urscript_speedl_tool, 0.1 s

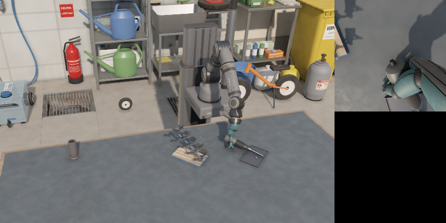R 328 1039 1397, -11 37 -92, 0 93 37, 0, tips 13 33 103, 18 44 104, 3 41 103. Base. Camera 1843, 1 52 86, 100 -1 0

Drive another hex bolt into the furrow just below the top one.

speedl(in_tool([0.009, -0.024, -0.009, 0.00, 0.00, 0.00]), a=5)
rq_move(255)
set_thumb([0.000, 0.000, 0.000])
set_index([0.000, 0.000, 0.000])
set_middle([0.000, 0.000, 0.000])
set_base([0.000, 0.000, 0.00])
